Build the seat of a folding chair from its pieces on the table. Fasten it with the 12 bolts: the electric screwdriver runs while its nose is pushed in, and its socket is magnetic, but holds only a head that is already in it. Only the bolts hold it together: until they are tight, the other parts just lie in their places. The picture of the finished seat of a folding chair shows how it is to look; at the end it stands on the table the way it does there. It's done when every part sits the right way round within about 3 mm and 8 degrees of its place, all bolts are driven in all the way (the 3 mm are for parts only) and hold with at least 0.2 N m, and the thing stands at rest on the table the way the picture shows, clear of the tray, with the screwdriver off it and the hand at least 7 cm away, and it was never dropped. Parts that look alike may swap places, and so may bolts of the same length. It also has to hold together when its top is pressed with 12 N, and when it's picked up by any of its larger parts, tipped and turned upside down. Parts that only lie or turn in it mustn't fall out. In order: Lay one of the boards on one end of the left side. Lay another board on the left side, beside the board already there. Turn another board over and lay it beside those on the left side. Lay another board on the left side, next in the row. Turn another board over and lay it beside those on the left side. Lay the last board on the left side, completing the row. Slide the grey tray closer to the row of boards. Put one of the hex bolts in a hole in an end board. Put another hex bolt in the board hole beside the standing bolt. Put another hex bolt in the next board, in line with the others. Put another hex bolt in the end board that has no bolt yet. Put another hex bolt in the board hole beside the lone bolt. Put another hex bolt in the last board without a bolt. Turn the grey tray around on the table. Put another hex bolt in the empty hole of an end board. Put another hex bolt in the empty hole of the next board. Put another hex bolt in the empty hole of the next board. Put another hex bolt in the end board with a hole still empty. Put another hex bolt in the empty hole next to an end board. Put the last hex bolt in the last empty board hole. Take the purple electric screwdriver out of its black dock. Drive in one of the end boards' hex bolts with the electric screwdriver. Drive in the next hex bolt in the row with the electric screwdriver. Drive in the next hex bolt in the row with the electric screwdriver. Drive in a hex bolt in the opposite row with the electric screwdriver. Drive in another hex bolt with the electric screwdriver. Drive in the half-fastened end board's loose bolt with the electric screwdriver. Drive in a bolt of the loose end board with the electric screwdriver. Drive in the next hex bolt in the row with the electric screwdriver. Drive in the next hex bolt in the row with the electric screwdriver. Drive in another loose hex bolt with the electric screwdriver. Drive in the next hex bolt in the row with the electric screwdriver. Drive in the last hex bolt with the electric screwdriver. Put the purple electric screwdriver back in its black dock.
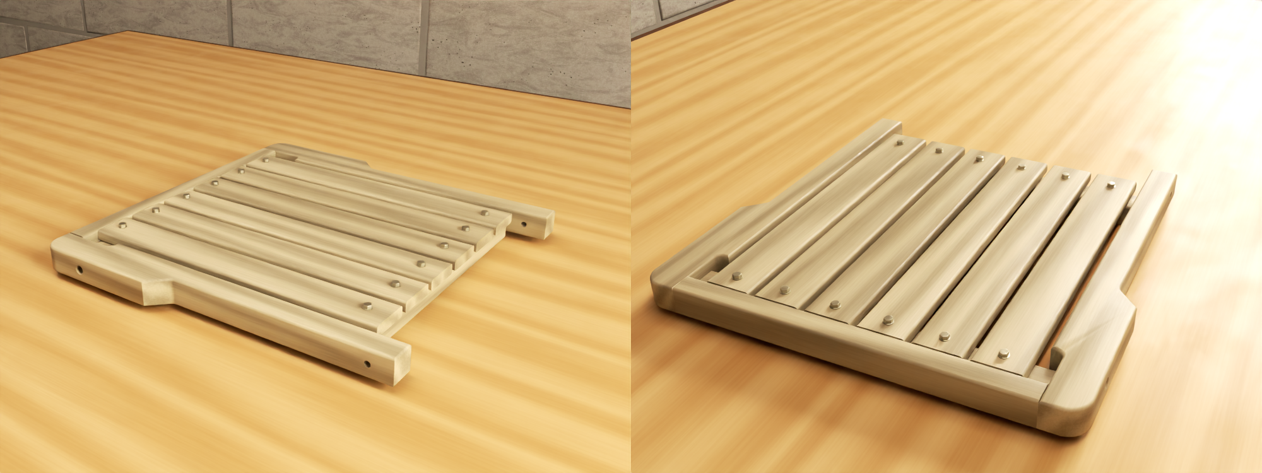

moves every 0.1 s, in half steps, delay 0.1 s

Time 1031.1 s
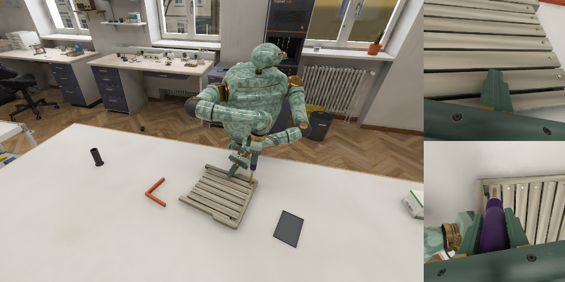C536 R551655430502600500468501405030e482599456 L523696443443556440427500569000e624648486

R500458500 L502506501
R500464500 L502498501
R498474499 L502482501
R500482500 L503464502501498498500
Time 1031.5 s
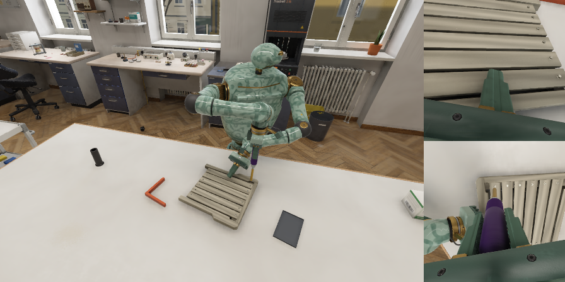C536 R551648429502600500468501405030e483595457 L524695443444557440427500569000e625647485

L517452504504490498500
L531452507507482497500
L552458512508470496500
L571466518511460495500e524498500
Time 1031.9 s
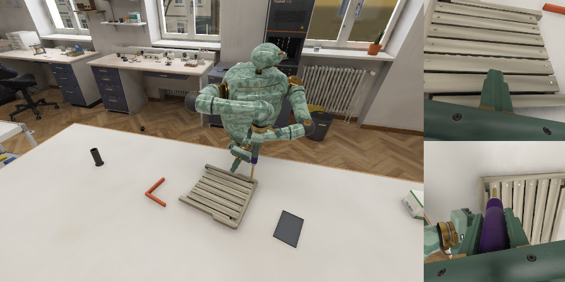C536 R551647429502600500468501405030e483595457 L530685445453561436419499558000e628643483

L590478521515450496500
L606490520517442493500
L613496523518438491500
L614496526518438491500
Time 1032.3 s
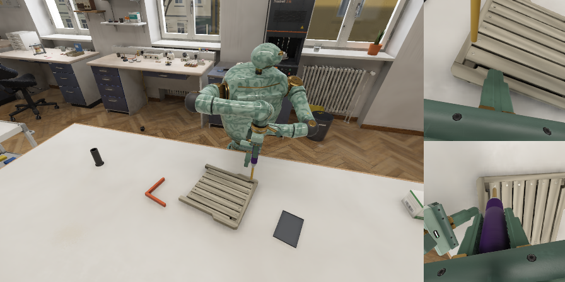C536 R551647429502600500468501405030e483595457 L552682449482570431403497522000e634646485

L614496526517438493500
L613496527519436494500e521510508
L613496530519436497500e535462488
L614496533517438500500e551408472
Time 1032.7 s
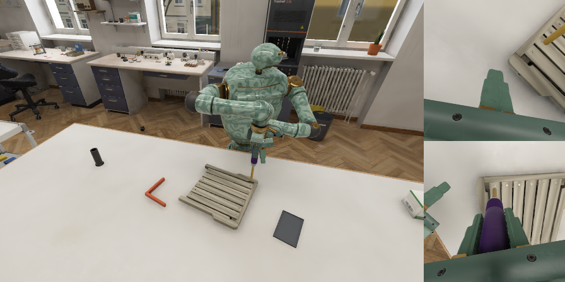C536 R551647429502600500468501405030e483595457 L576681455513580441403500478000e640646486

L616496532517438504500
L615494531517436507500
L609492532516436511500
L602488535515436513500
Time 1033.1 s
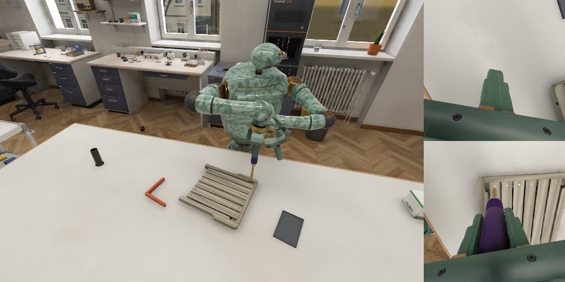C536 R551647429502600500468501405030e483595457 L602680462531588463426498433000e655629485

L602488539515436513500
L603488540515438513500
L605490539514438515500e589476557
L601490536511438515500
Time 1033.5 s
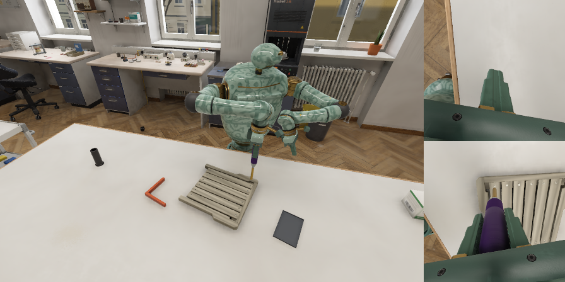C536 R551647429502600500468501405030e483595457 L624678470532594487462500407000e674621494

L599492533509438516500
R499496502 L598490531503438517500
L598490534497438518500e578504605
L600490535496438517500
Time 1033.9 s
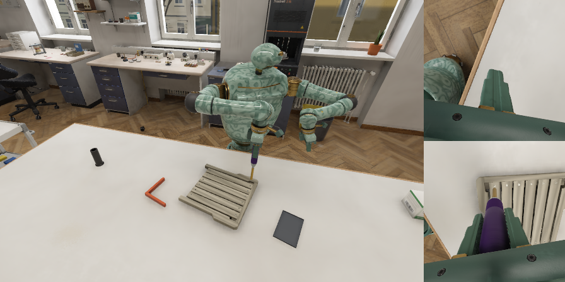C536 R550647429502600500468501405030e483595457 L643676476523597499501499400000e691619514

L596488533494438515500
L592486530493440517500
L589486526493442517500
L591490524493442517500
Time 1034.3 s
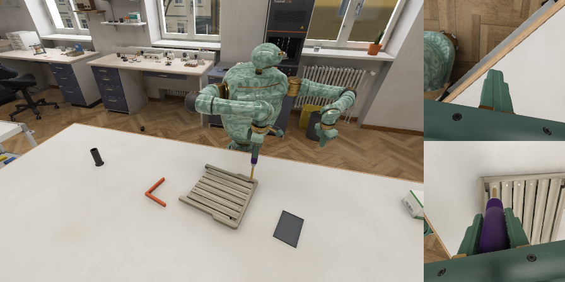C536 R551647429502600500468501405030e483595457 L663673482510599502545498411000e702618539

L583490521492448514500
L568490518495458511500
L547492513497472508500
L531496507498482503500
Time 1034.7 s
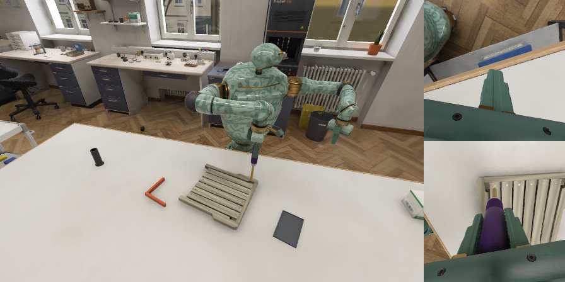C536 R551647429502600500468501405030e483595457 L678672486500600500571500429000e704616554

L517498504499490502500
L506498502
hold
hold
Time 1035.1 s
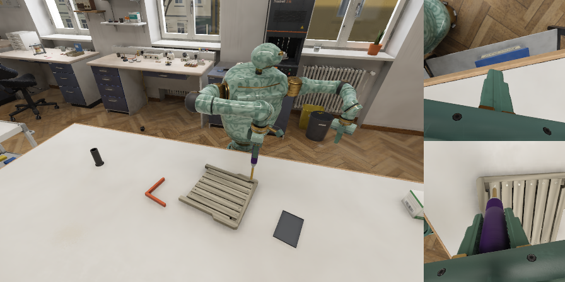C536 R551647429502600500468501405030e483595457 L680671487499600499574500433000e704616556

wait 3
B498496495
B494486485
B490475474
B486466464
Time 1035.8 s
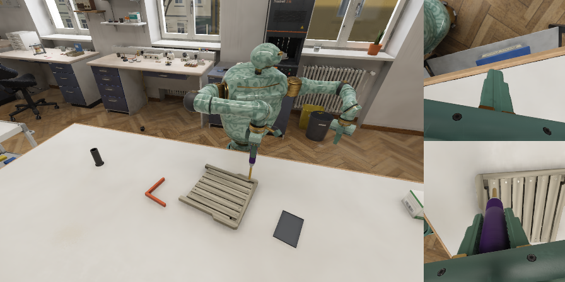C536 R543647431502600500465500406030e473595462 L675672484499600499572500430000e697616551

B482460457
B480456453
B479455451
B480457454
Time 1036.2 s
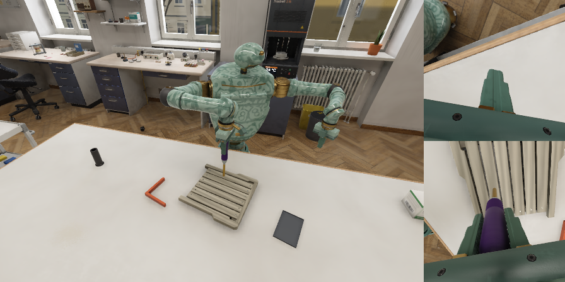C536 R501647440502600500452501412030e440595479 L639671473499600500561500421000e675616537

B483462459
B487470468
B492480479
B496490490
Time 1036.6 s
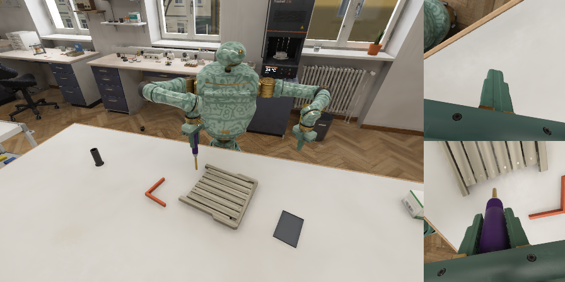C536 R475647449503600499444501417030e418595494 L615671469500600499553500415000e657616529

B498491491
B498482483
B496470471
B493460460
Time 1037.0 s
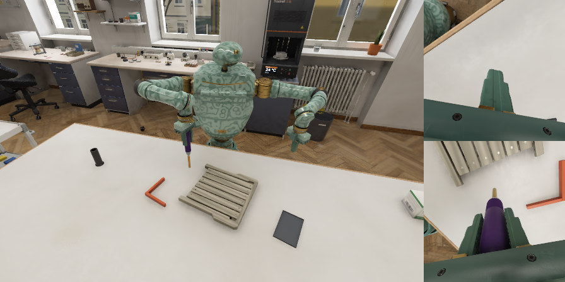C536 R466647452501600499441500420030e406595502 L607672467498600500549500413000e647616524

B492453454
B492450451
B492451452
B492456457
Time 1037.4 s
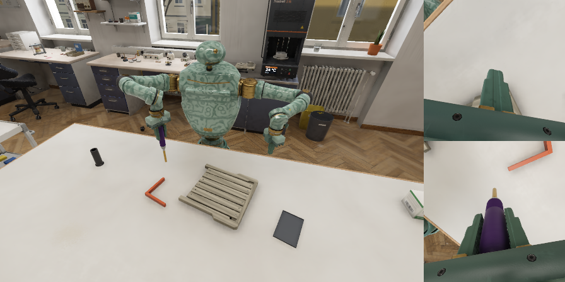C536 R428647467502600499430501429030e376595524 L570671461499600500537500407000e618616512

B494465465
B496476476
B498488489
hold
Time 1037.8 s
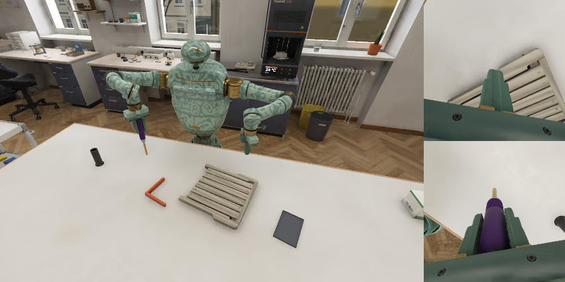C536 R405647479502600499424501435030e362595538 L546671461499600500528500404000e602616507

hold
hold
hold
hold
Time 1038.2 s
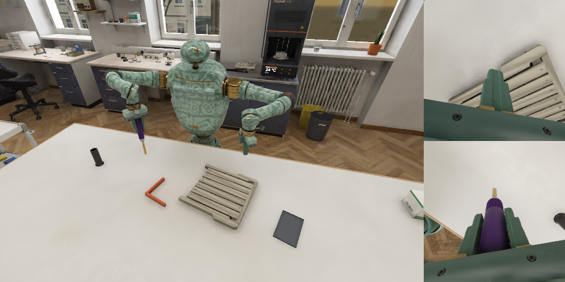C536 R405647479502600499424501435030e362595538 L546671461499600500528500404000e602616507

hold
hold
hold
hold
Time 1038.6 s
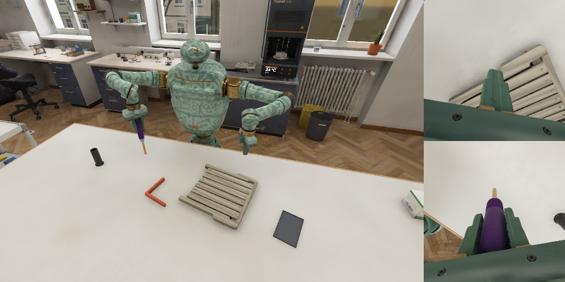C536 R406647479502600499424501435030e362595538 L546671461499600500528500404000e602616507

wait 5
R492496501500504500500
R482492502500508500500
R464490502500514500500
R446490501500520500500
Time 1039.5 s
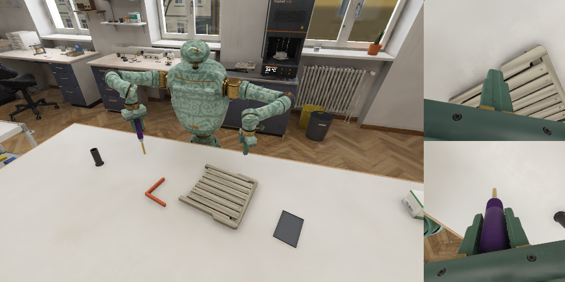C536 R403646479502600499421501438030e361595540 L546671461499600500528500404000e602616507

R426486502500530500500
R408480502502536501500
R401480502502540501500
R398482502499542502500
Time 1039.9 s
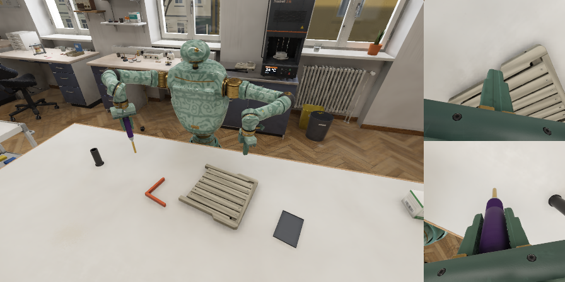C536 R386643479502600499409501458030e356594547 L546671461499600500528500404000e602616507

R398480502499542502500
R400478501502542501500
R400476501502542501500
R400474501500540503500
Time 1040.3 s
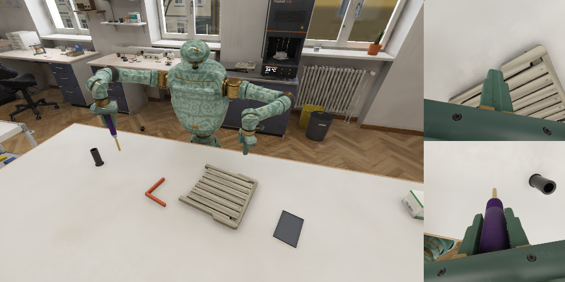C536 R364640479502600499401501489030e354593551 L546671461499600500528500404000e602616507

R401474502499540502500
R407476504499540502500
R417480503500536503500
R433482502500528503500
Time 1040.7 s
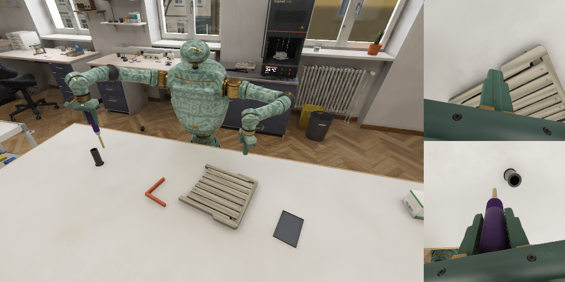C536 R343635480501600499402501518030e355591550 L546671461499600500528500404000e602616507

R454488500500520503500
R471492499499512502500
R486496500500506500500
hold
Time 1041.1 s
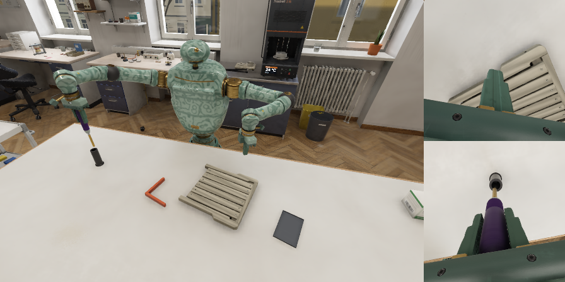C536 R334633480500600499405501531030e356591547 L546671461499600500528500404000e602616507

R500498500
hold
hold
hold
R502496501
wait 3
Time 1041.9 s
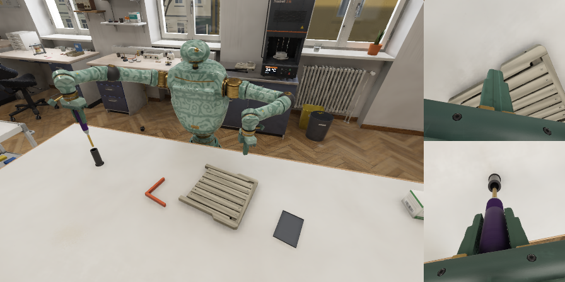C536 R333634480500600499405501532030e357591547 L546671461499600500528500404000e602616507

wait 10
R502500501
R500506500499500502500
R499518502
R500532503497500500500
R500544503
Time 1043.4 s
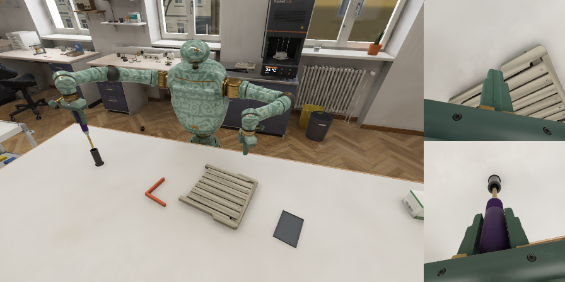C536 R333637479499600499405500531030e355594549 L546671461499600500528500404000e602616507

R499550502
R502554501
R504554501
R504552501
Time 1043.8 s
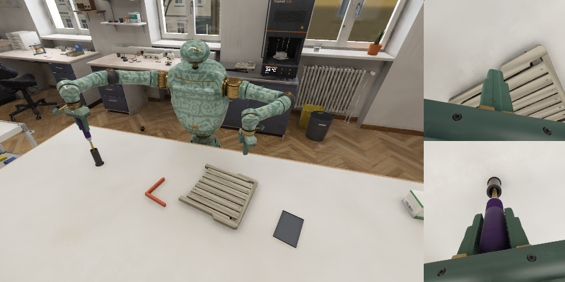C536 R333649479500600498405500532030e353600550 L546671461499600500528500404000e602616507

R502552501
R502544501
R500534503
R498522503
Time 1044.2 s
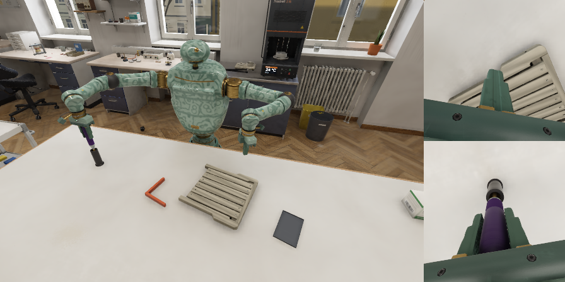C536 R334659479500600498405500532030e351605551 L546671461499600500528500404000e602616507

R499516502
R499510502
R500506500
hold
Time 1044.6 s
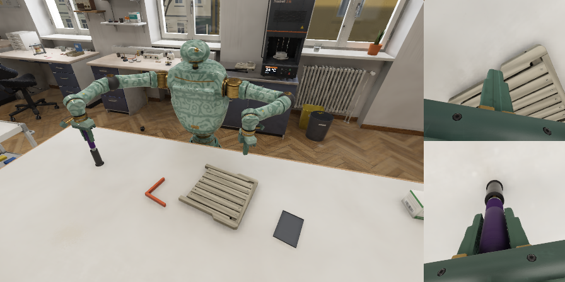C536 R333663479500600498405500532030e351606550 L546671461499600500528500404000e602616507

hold
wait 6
R502500501500500500530
hold
hold
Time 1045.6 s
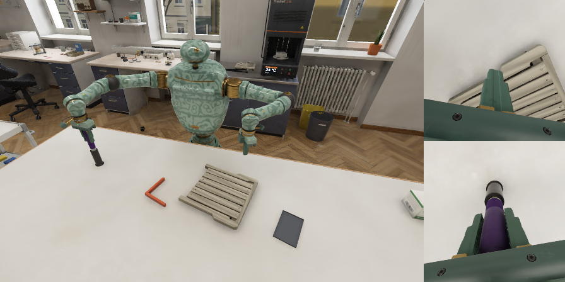C536 R333664479500600498405500532060e351607550 L546671461499600500528500404000e602616507

R499498502
hold
R502494501
R502488501
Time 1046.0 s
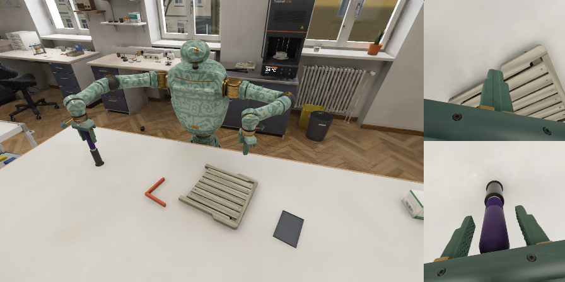C536 R333664479500600498405500532060e351606550 L546671461499600500528500404000e602616507

R500476500
R499466502
R499452502
R497438500
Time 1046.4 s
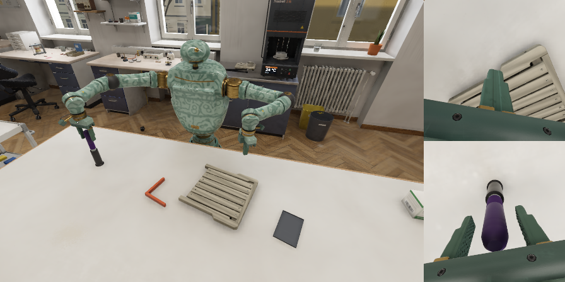C536 R333658479500600498405500532060e352603550 L546671461499600500528500404000e602616507

R500430500
R502430501
R502438501
R502448501
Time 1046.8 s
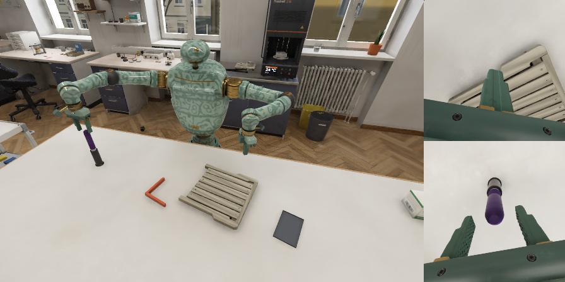C536 R333644479500600498405500532060e354596549 L546671461499600500528500404000e602616507

R500462500
R498476499
R499488502
R499496502
